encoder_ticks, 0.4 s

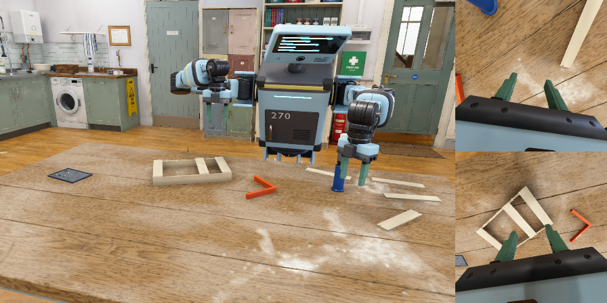R joints 130 59 -79 115 102 -105 57, 451 -291 232, 0 0 -100, 0 100 0, 56. L joints 125 18 -95 44 95 -90 161, 690 217 127, 0 0 -100, 71 70 0, 56. Torso joints 346. Base. Camera 1639 34 491, -93 -22 -31, -23 97 2
3530,2723,1150,3351,3211,854,2699,56,3466,2251,969,2547,3130,1026,3878,56,346,0,0,2048

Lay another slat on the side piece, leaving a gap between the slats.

3530,2722,1150,3351,3211,854,2700,56,3466,2252,969,2547,3130,1027,3877,56,346,2,54,2048
